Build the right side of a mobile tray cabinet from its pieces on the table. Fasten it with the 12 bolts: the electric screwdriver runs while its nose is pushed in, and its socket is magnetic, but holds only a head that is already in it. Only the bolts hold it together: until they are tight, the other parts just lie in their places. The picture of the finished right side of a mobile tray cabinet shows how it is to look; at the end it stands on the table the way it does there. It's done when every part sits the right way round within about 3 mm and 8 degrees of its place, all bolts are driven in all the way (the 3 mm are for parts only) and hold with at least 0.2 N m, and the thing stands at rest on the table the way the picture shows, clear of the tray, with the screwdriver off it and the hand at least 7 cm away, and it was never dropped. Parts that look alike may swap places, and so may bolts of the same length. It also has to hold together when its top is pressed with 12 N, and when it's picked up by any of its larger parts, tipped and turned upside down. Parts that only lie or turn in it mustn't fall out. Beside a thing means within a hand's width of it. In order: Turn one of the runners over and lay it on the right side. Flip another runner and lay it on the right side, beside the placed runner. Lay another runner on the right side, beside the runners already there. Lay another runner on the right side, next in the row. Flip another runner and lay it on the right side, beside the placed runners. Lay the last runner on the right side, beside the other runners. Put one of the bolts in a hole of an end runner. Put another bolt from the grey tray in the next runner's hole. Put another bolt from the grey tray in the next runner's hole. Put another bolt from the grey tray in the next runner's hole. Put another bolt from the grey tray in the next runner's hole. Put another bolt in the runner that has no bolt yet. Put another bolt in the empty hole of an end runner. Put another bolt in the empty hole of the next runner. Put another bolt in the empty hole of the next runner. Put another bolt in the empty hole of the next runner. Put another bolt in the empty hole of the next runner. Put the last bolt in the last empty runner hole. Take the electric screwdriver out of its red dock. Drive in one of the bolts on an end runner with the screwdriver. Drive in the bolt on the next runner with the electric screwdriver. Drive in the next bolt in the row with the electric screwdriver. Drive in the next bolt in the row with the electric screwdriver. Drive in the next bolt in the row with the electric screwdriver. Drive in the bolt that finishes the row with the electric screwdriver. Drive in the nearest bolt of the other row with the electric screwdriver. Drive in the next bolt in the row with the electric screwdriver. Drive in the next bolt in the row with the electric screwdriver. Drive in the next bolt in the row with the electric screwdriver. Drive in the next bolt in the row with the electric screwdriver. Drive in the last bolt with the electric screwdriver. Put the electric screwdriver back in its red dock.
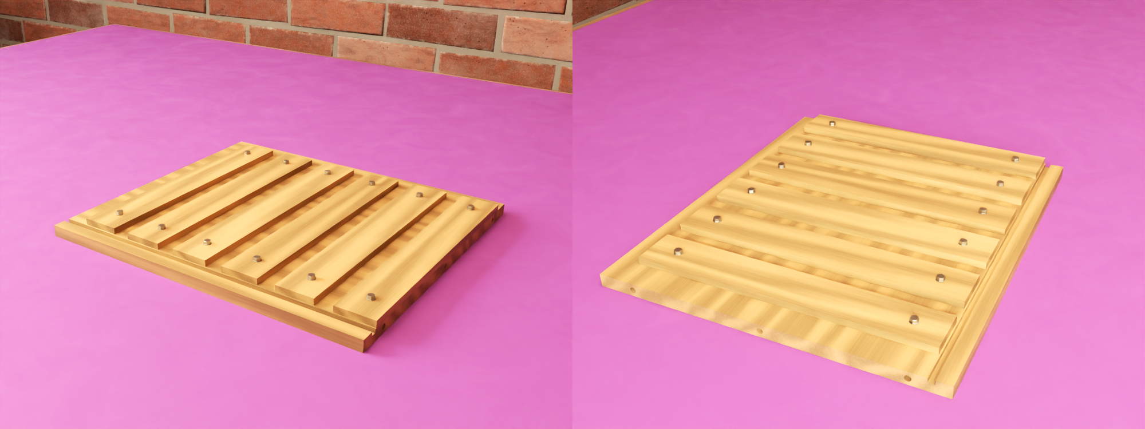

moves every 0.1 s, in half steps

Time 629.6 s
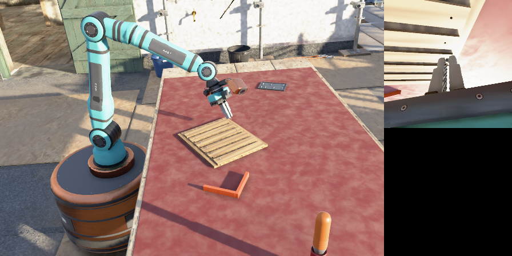C529 R523693608536589472559501580006

R389498434521466530500
R390498436519466531500
R389500437519466533500
R389504437517466534500
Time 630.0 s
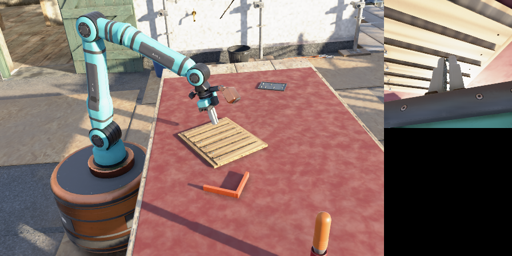C529 R507693597524596487544501590006

R390508436514468533500
R399512440511470532500
R413516449510474529500
R436518465506482522500
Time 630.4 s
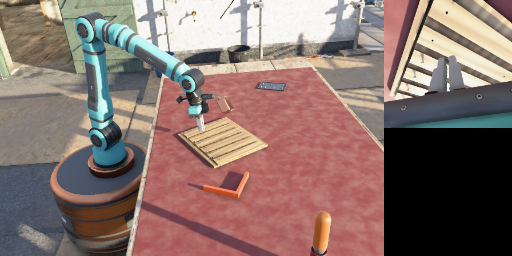C529 R492695588509600497529501596006

R455518477503488514500
R474514488
R484508495
R493504499
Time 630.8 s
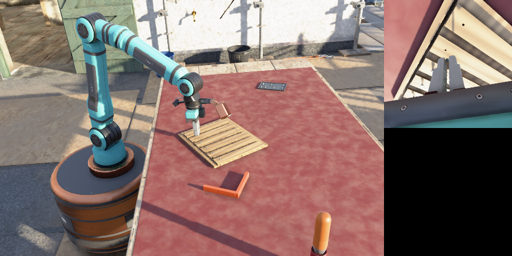C529 R487698585504600498525501597006

hold
R498498501
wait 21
R496498502
R490502503
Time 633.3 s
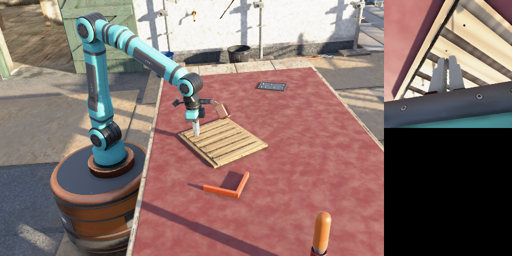C529 R487698585504600497525502597006

R485506505
R483510506
R485510505
R488510504
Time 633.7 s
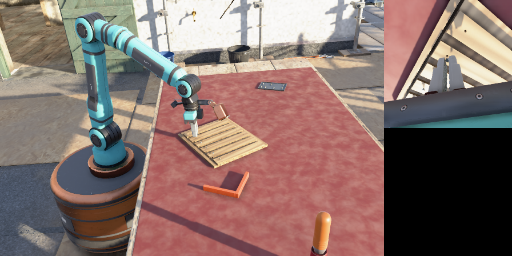C529 R485699586504600497525502597006

R492508502
R495504503
R496502502501500502500
R496502502502500508500
